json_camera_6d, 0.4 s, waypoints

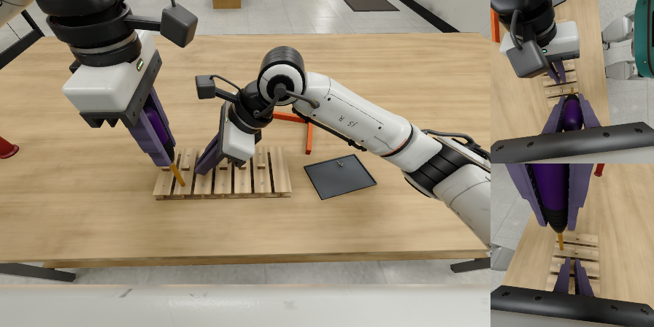R -95 5 448, -56 48 67, -1 -82 58, 11. L -140 -23 346, 1 57 82, 0 82 -57, 31. Base. Camera 425, 0 -58 -82
{"right": {"position": [-0.095, 0.005, 0.448], "rotation": [-0.828, -0.321, -0.460, -0.005, -0.816, 0.578], "gripper": 0.011}, "left": {"position": [-0.140, -0.023, 0.346], "rotation": [1.000, -0.006, -0.003, 0.003, 0.822, -0.570], "gripper": 0.031}, "base": [0.000, 0.000, 0.000]}

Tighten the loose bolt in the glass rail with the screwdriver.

{"right": {"position": [-0.095, 0.006, 0.449], "rotation": [-0.830, -0.321, -0.457, -0.006, -0.814, 0.581], "gripper": 0.011}, "left": {"position": [-0.141, -0.022, 0.349], "rotation": [1.000, -0.004, -0.002, 0.002, 0.819, -0.573], "gripper": 0.000}, "base": [0.000, 0.000, 0.000]}
